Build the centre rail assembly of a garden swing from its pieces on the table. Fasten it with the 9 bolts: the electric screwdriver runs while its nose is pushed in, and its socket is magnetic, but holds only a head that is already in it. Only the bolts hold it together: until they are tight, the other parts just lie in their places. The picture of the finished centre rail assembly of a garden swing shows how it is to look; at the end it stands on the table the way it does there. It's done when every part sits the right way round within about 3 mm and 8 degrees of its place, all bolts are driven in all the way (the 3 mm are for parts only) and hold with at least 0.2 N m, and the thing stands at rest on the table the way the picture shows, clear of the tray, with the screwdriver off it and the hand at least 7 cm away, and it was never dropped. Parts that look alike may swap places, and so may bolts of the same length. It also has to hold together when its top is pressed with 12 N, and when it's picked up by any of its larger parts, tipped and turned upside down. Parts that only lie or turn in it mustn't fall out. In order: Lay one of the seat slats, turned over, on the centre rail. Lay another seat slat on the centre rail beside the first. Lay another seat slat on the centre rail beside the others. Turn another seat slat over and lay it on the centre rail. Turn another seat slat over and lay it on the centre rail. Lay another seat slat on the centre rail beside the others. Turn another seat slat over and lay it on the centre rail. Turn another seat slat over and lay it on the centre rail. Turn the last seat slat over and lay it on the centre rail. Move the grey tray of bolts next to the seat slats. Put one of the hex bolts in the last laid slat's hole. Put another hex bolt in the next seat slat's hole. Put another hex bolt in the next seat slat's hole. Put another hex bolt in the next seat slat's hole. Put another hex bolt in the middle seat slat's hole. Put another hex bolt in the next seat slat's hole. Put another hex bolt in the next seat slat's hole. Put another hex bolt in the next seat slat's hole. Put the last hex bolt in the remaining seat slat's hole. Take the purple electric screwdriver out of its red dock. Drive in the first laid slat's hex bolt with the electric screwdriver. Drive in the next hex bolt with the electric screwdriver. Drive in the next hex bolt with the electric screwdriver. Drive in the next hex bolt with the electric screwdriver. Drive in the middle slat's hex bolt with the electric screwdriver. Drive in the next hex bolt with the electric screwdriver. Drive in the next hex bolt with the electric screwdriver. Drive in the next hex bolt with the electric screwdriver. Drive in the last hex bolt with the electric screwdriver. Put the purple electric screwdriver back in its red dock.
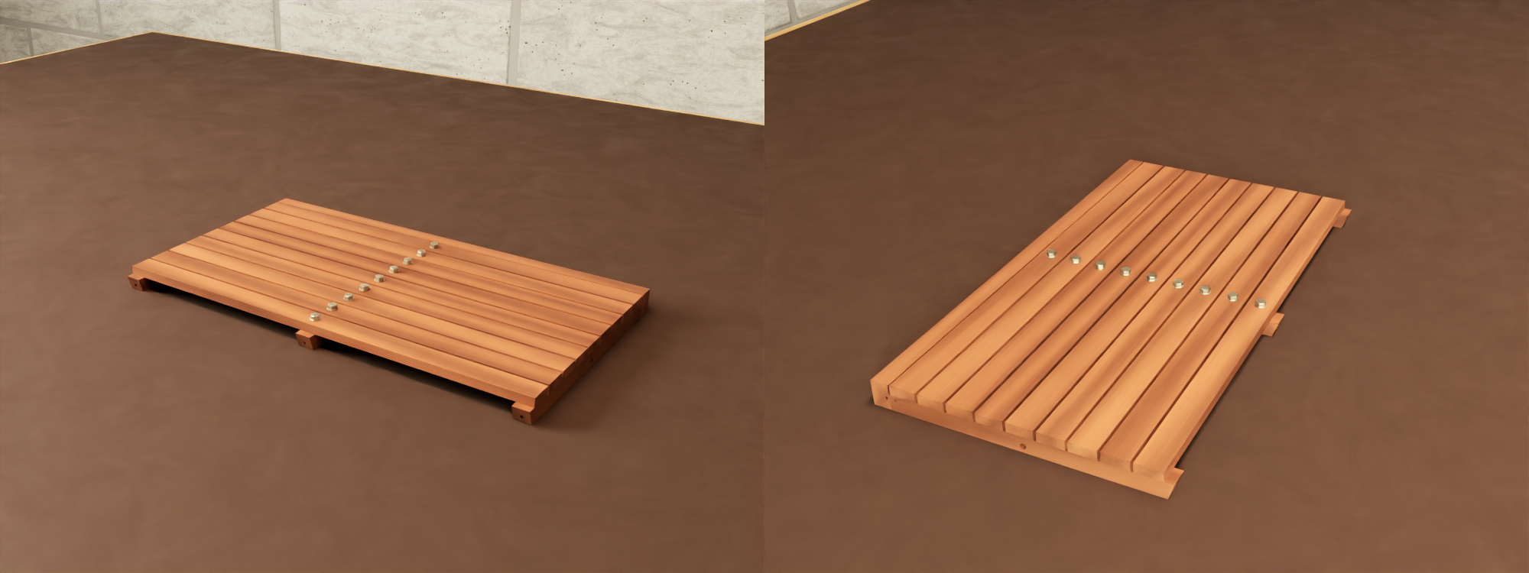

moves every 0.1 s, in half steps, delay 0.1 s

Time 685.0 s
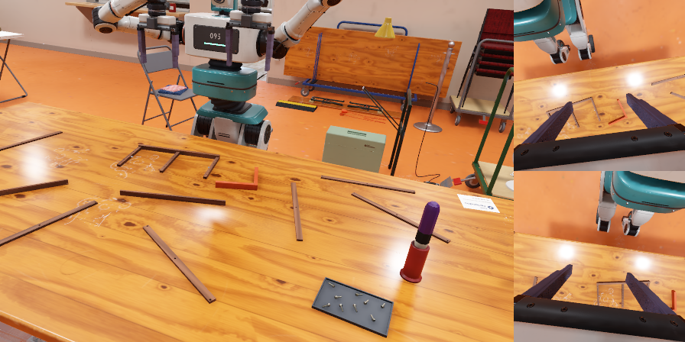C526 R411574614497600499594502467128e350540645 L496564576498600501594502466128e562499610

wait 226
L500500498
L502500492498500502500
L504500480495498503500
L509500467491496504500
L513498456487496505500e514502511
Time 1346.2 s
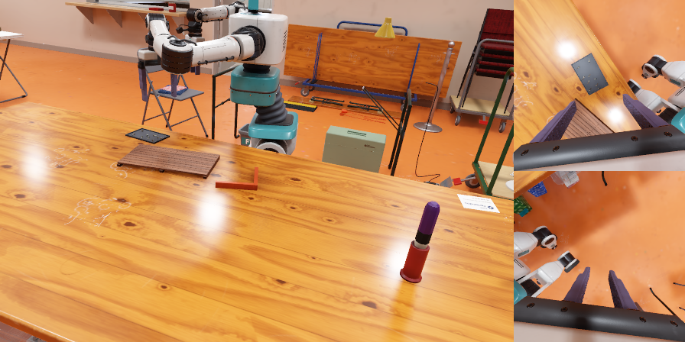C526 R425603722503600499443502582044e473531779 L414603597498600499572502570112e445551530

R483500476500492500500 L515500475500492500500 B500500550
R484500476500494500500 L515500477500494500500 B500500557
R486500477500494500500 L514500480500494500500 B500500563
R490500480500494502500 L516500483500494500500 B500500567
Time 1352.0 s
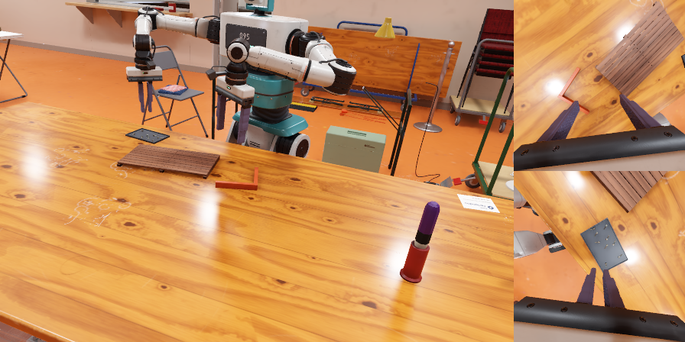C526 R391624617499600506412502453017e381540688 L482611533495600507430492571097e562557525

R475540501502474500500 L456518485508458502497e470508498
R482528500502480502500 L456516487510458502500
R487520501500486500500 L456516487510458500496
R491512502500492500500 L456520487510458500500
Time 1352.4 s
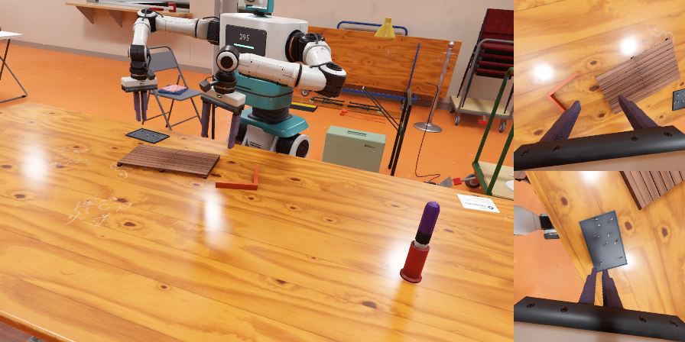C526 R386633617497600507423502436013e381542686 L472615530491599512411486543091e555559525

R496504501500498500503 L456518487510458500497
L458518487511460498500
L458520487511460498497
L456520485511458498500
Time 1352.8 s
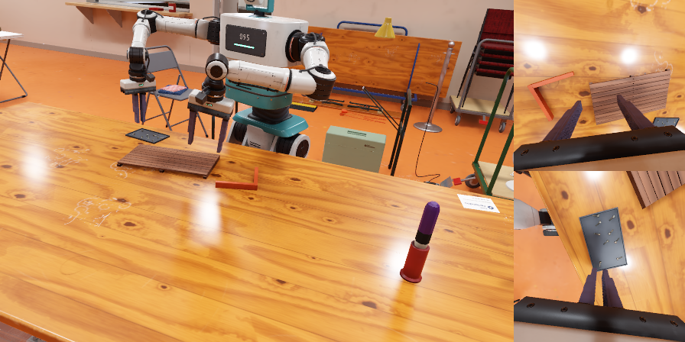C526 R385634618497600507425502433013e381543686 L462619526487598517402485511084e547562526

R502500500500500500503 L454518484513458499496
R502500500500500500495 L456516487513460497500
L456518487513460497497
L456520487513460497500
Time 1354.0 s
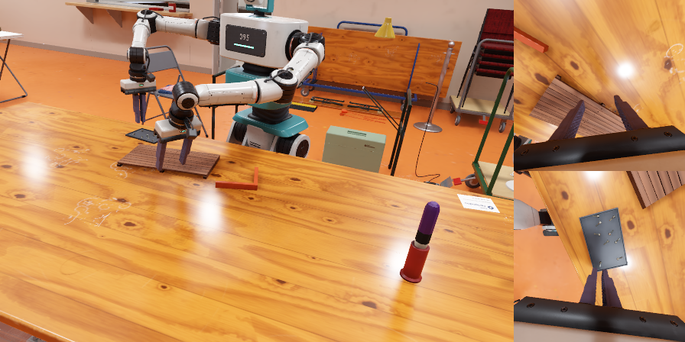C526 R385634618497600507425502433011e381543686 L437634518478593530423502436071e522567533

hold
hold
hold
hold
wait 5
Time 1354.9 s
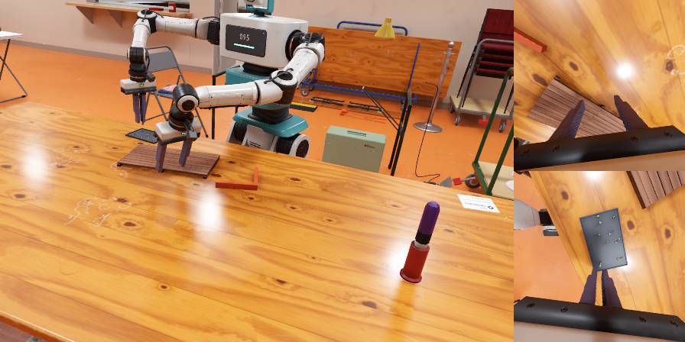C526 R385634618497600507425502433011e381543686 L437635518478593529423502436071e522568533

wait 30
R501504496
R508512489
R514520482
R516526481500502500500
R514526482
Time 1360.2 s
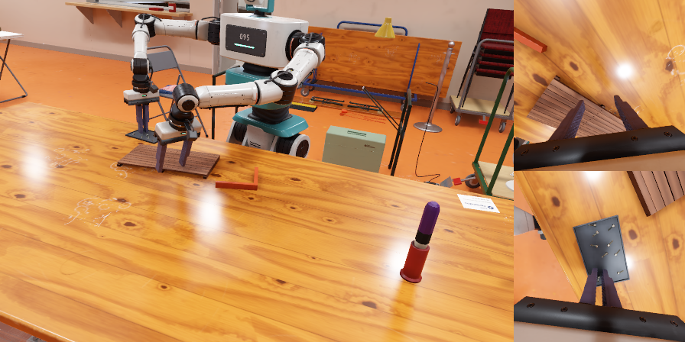C526 R389643613497600507425502434007e381546679 L437635518478593529423502436071e522568533

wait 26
R500500500
R500484498
R504466493498500498500
R510460482493500494500
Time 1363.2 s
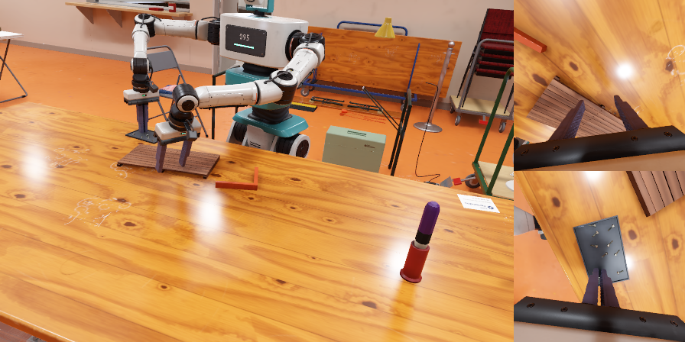C526 R389642612497600507425502434006e381546679 L437635518478593529423502436071e522568533

R517466467488500489500
R526476446481500484500
R531486429476500479500
R535494419472500476500
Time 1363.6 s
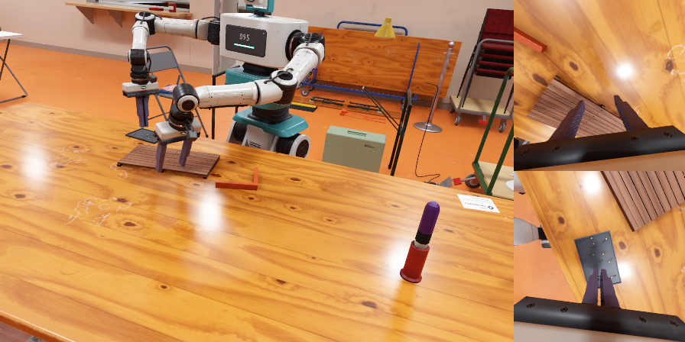C526 R393634605505600498425502434006e381544680 L437635518478593529423502436071e522568533

R538496416470500475500
R538496416470500475500
R537494418470502475500e501522486
R536494417470502475500
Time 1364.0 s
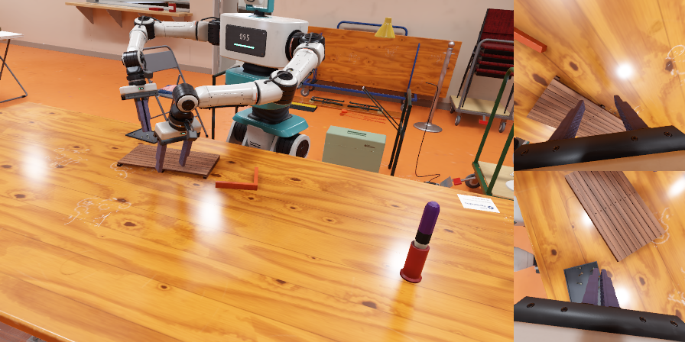C526 R401633587523595478426503433006e381549676 L437635518478593529423502436071e522568533

R536492416468500477500
R536492416468500475500
R536490417470500475500
R537492420470502475500
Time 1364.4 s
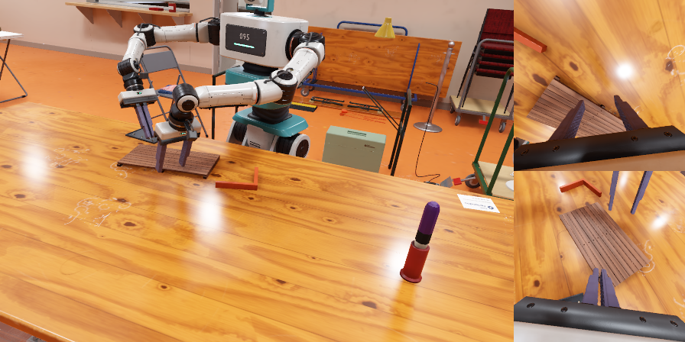C526 R410631568540581458426502433006e382557672 L437635518478593529423502436071e522567533

R539492420470502475500
R537490420468500475500
R537488420468500475500
R535488421470502475500
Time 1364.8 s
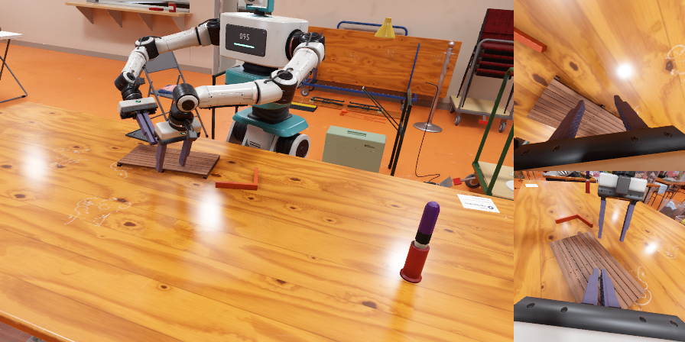C526 R418629550554561442426501433006e385570664 L437635518478593529423502436071e522567533

R533492427472502478500
R530498435477502481500
R528506445482502486500
R523514460488500491500
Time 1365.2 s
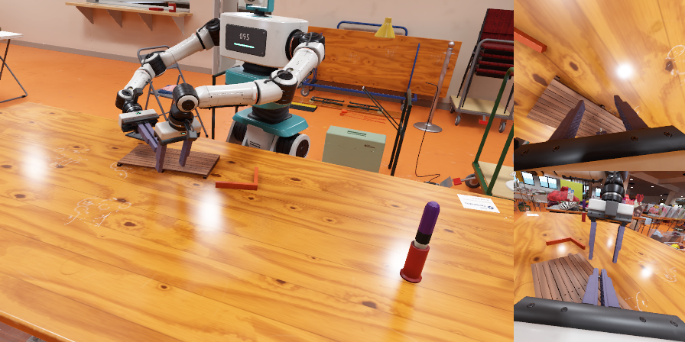C526 R425627534562538432426501433006e395584654 L437635518478593529423502436071e522567533

R518518473493500494500
R511518484
R508516491
R504514499
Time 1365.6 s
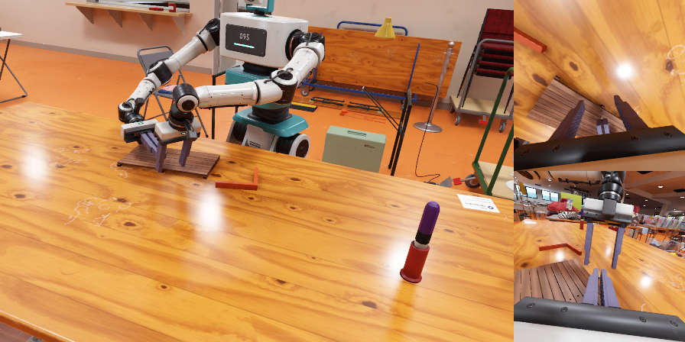C526 R430631527564530429426500433006e401590648 L437635518478593529423502436071e522567533

R502510500
hold
R500502502
hold
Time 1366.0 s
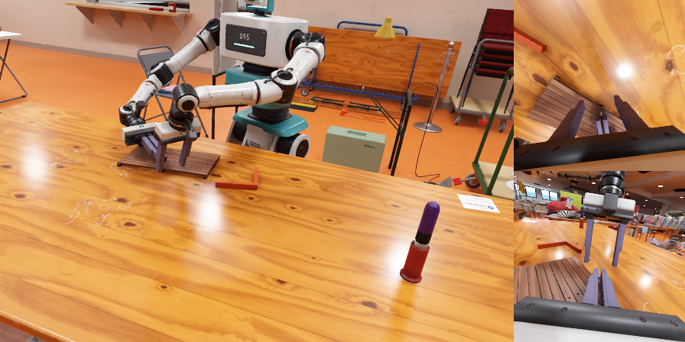C526 R430633527564530429426500433006e403591647 L437635518478593529423502436071e522567533

hold
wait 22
R500502500
R498502500
R498504500
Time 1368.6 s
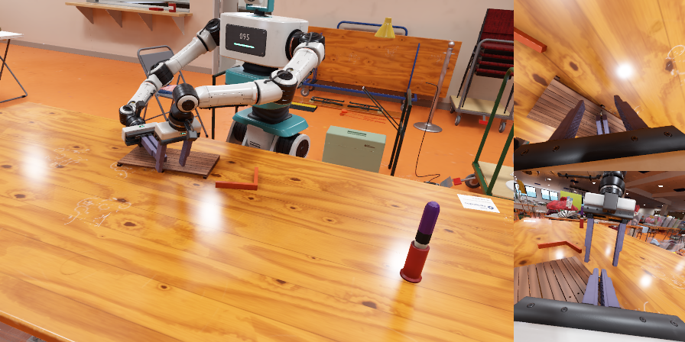C526 R430633527564530429426500433006e403591647 L437635518478593529423502436071e522567533

R498504500
R498504500
R498504500
R500506500
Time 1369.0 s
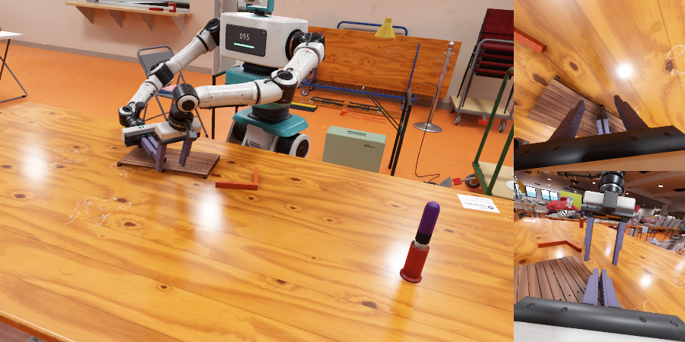C526 R430634527564530429426500433006e403591647 L437635518478593529423502436071e522567533

R500506500
R500504500
R500504500
hold
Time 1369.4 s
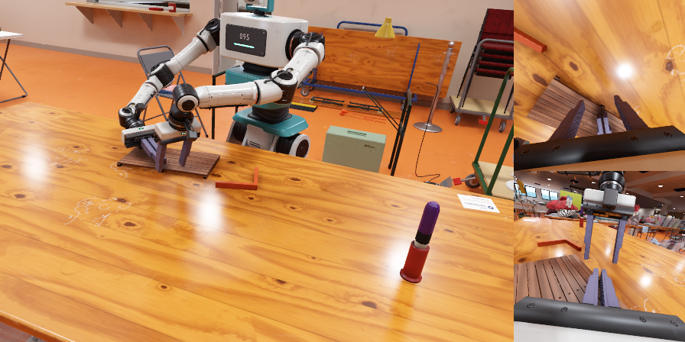C526 R429635527564530429426500433006e404592646 L437635518478593529423502436071e522567533

R500502498
hold
R500500500
hold
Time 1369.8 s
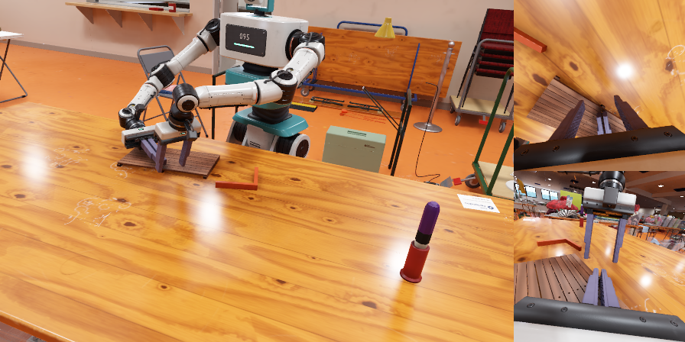C526 R430635527564530429426500433006e404592646 L437635518478593529423502436071e522567533

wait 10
R500504500
R502506500
R502506500
R500504500
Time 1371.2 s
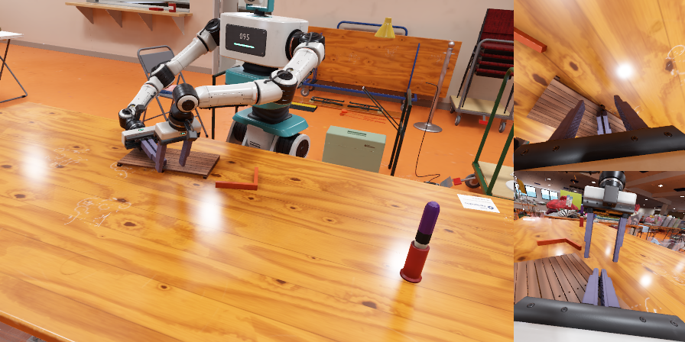C526 R430636527564530429426500433006e404592646 L437635518478593529423502436071e522567533

R500502500500500500514
R502502500500500500504
hold
hold
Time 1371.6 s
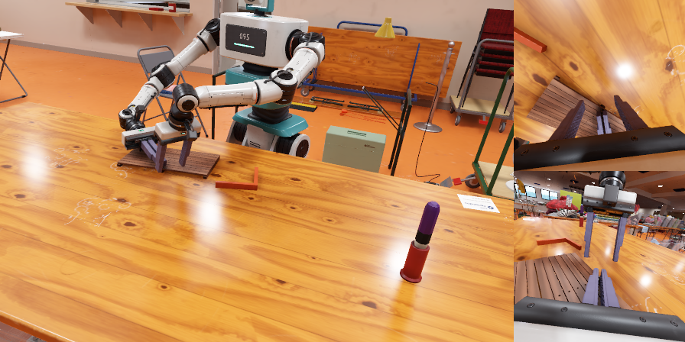C526 R429636527564530429426500433006e404592646 L437635518478593529423502436071e522567533

R500500500
hold
hold
R498494500
R498484502
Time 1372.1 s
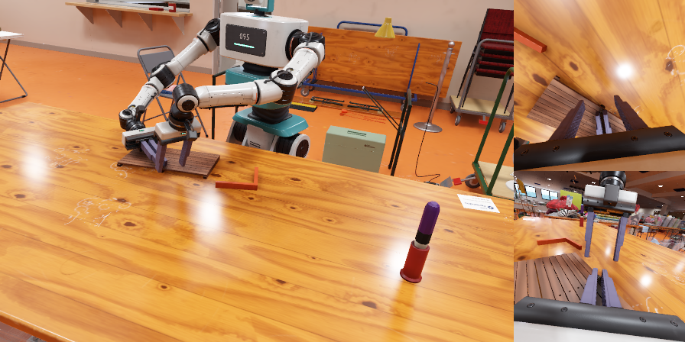C526 R430637527564530429426500433010e404592646 L437635518478593529423502436071e522567533

R498478502 L503500505
R498478502 L505502515
R498476502 L506502520
R497470504500500502500e481480510 L505500517
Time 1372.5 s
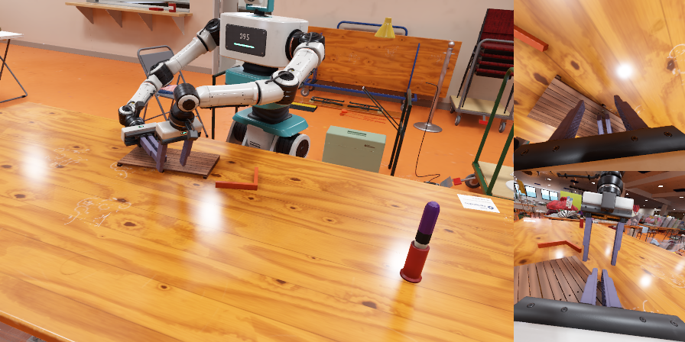C526 R429633527564530429426500433010e402591647 L438635519478593529423502436071e524568532

R494468509498498508500 L504500511
R489470516497496516500
R485482525497492524500
R479490532495490532500
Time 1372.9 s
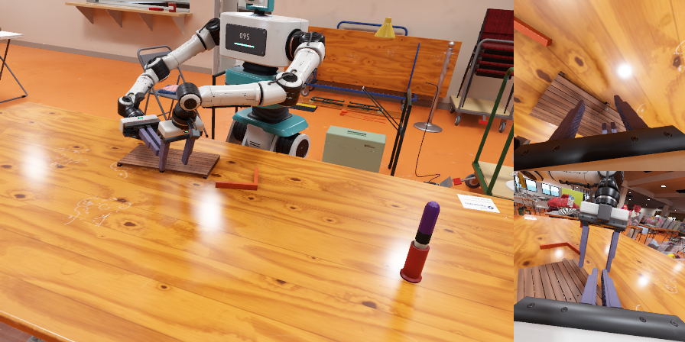C526 R428626529563534430427494432010e397586651 L439635522478593529423502436071e526569532

R476500538495488536500
R475504540496486538500
R475506542496484538500
R473506543497482536500
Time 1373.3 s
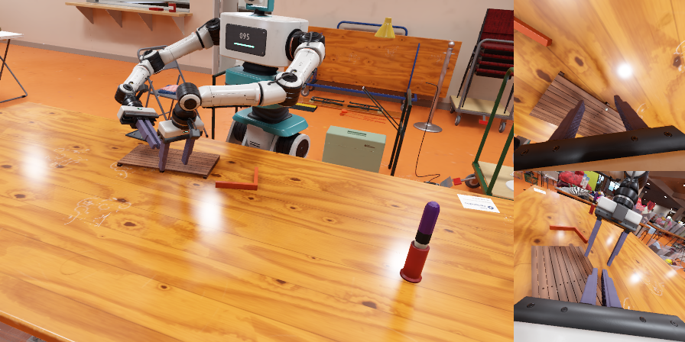C526 R423625537558547433437473427010e391579658 L438635522478593529423502436071e526569532

R473506543499480536500
R473506541499480536500
R473506543499478536500
R474506546499478536500
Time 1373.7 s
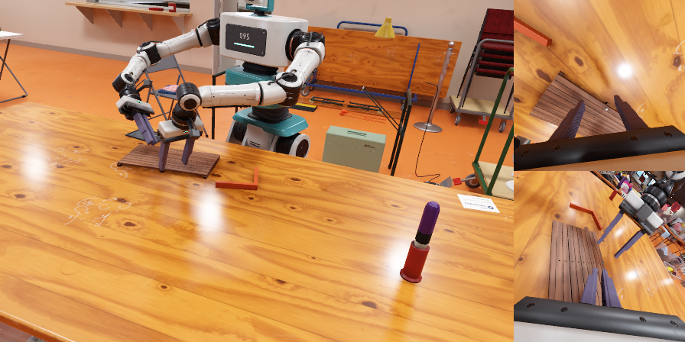C526 R417626547551561440458456420010e387572663 L438635522478593529423502436071e526569532

R475506544501476535500
R473506543501476533500
R471504543501474533500
R470504545501474533500e490470516
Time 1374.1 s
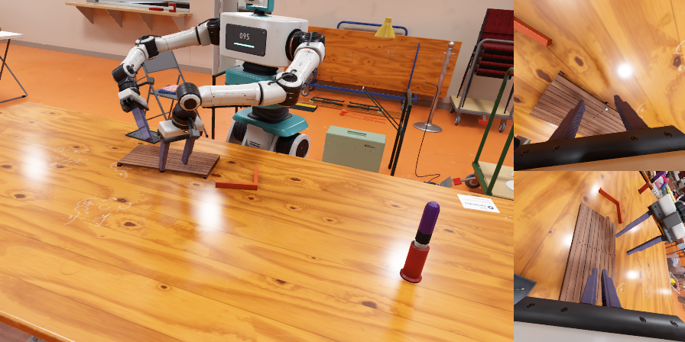C526 R411627556542574447486448416010e384566668 L438635522478593529423502436071e526569532

R471502543504474531500
R469502543504472531500
R471504543504470529500
R471506543506470528504
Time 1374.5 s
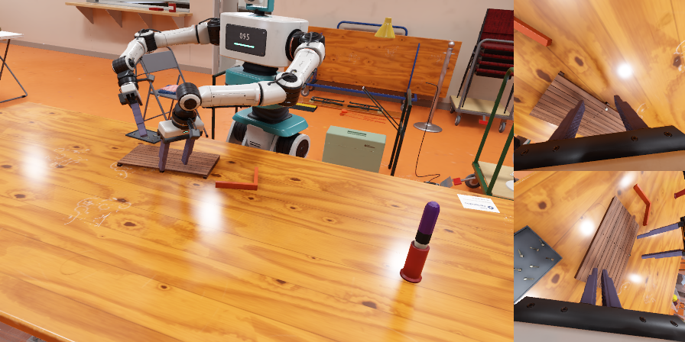C526 R404628566533584456517449416010e382561672 L438635522478593529423502436071e526569532

R473506543506470528500
R471504543506470528500
R472504545509470526500
R472504545509468524497
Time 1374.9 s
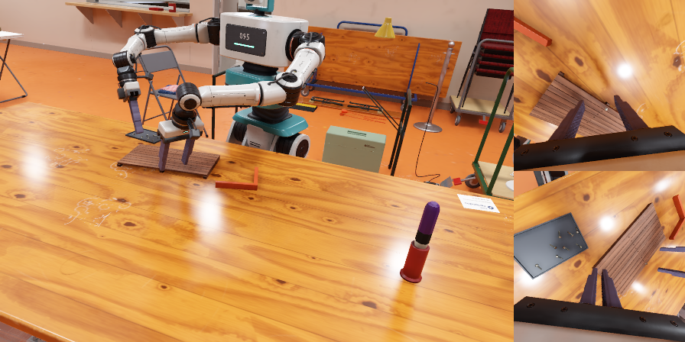C526 R398629576522592466547460421014e381557675 L438635522478593529423502436071e526569532

R470504545509466524500
R470506545511466525500
R470504545512468523500
R473502543514468521500
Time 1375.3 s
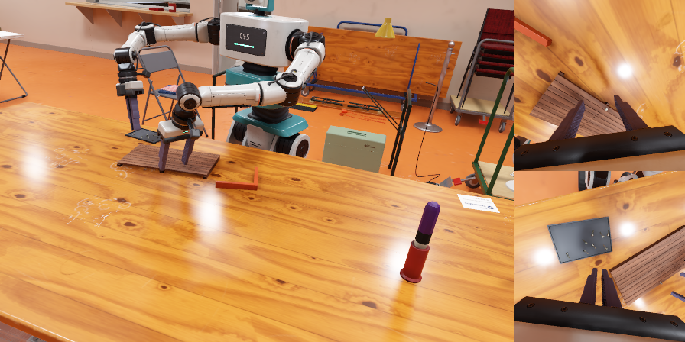C526 R392631586511597477572476435011e381554677 L438635522478593529423502436071e526569532

R473502543514468519500
R475504540513468517500e499484504
R478508536513472515500
R482510527510478512500
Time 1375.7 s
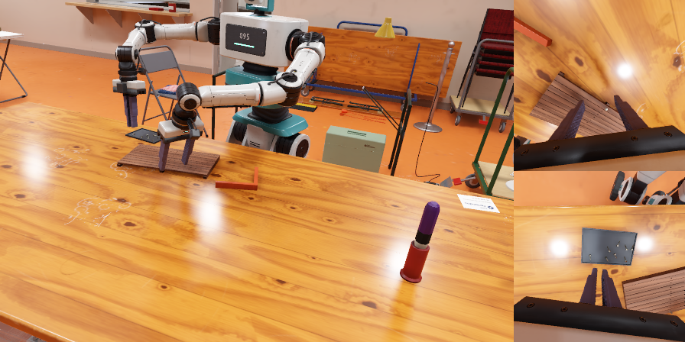C526 R386631596501599488588494454011e381552678 L438635522478593529423502436071e526568532

R489512516507486508500
R494510509504494503500
R497508504
hold
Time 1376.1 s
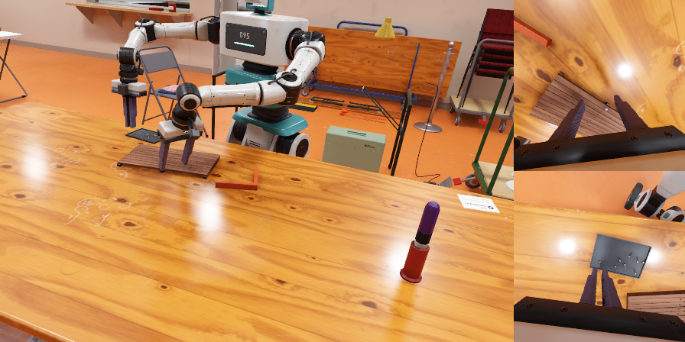C526 R383634600496600493593502464011e381551679 L438635522478593529423502436071e526568532

hold
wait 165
R502502502
R506512511500498500500
R508520520502496500500
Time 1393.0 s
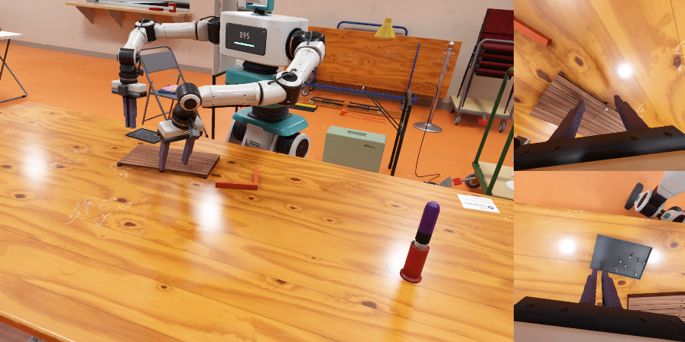C526 R383635601496600493593502464011e381552679 L438635522478593529423502436071e526568532

R509524524500496500500
R508526522500496500500
R505520515
R502514509500498500500
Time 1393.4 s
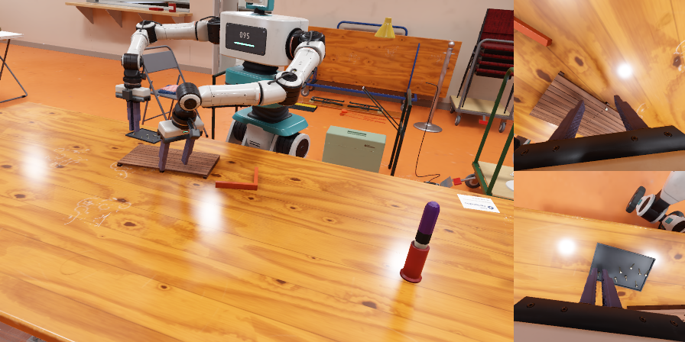C526 R385640606496600494594502467011e381553682 L438635522478593529423502436071e526568532

R502512502
R500510500
R498508500
R498508500
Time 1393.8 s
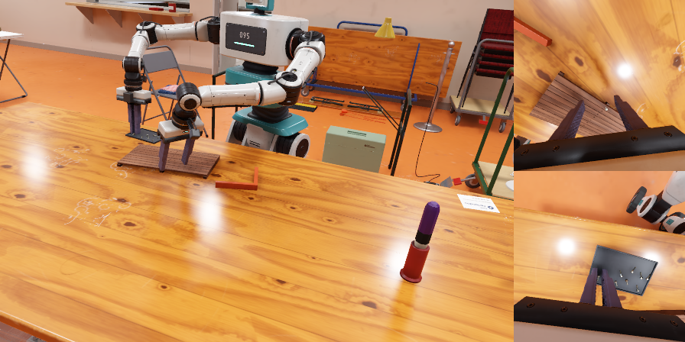C526 R385642606496600493595502468011e381554683 L438635522478593529423502436071e526568532

R500506500
R500504498
hold
R500504498500500500489
hold
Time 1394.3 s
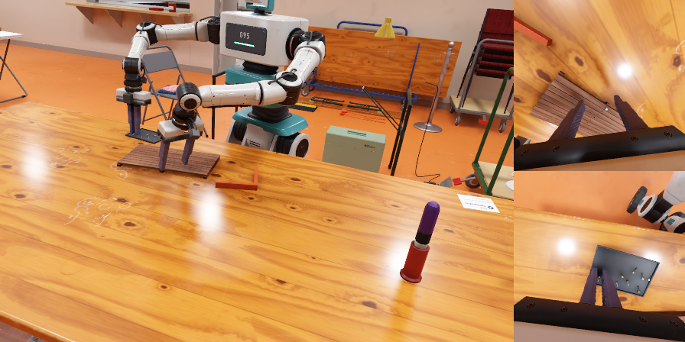C526 R385643606496600494595502468011e381555682 L439635522478593529423502436071e526568532

hold
R500504500
hold
hold
hold
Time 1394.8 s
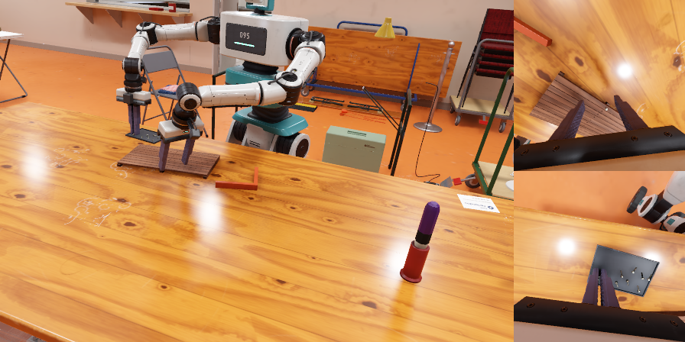C526 R385643606495600494595502468006e381555682 L439635522478593529423502436071e526568532

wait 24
R500496500
R500480500
R503462495498504498500
R509458486495512495500
R515466477492518490500
